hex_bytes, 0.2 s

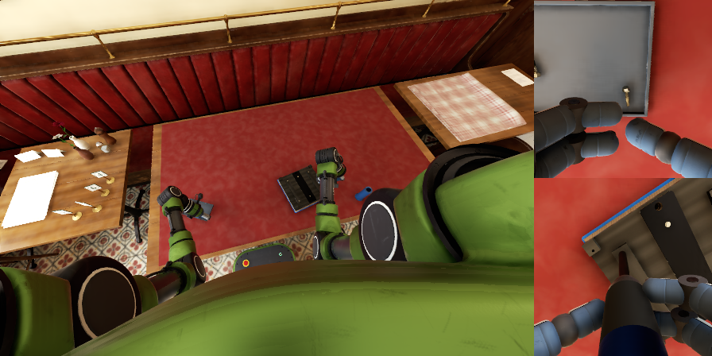R 310 829 392, -2 100 0, -100 -2 3, 19, tips 0 -17 127, 12 21 130, -12 16 129. L -345 938 242, 0 100 0, 94 0 -35, 3, tips 0 10 130, 12 -9 130, -12 -10 130. Base. Camera 1738, 0 89 45, 100 0 0

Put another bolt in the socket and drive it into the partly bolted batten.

7FF7FE80D800800800F938008117F48007EF7F88007F17FD800800800800800800FA1800800800800800800800800800800800800
